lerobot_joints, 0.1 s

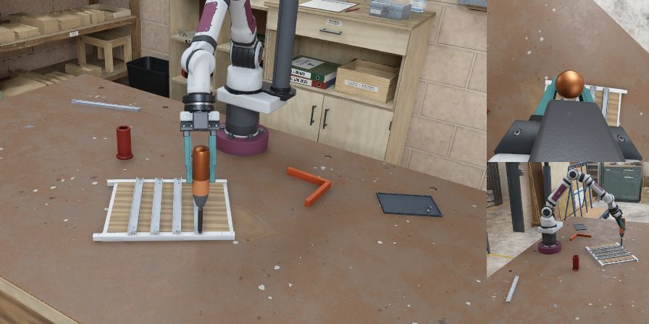R joints -16 31 100 20 30 -53, 480 190 157, 36 31 -88, 64 -77 -1, 37. Camera 1260 739 690, -77 -44 -46, -52 85 6
{"j1.pos": -16.2, "j2.pos": 30.7, "j3.pos": 100.4, "j4.pos": 19.7, "j5.pos": 29.6, "j6.pos": -53.5, "grip.pos": 46}

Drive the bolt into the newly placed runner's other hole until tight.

{"j1.pos": -16.4, "j2.pos": 31.1, "j3.pos": 100.4, "j4.pos": 19.6, "j5.pos": 29.2, "j6.pos": -53.1, "grip.pos": 0}
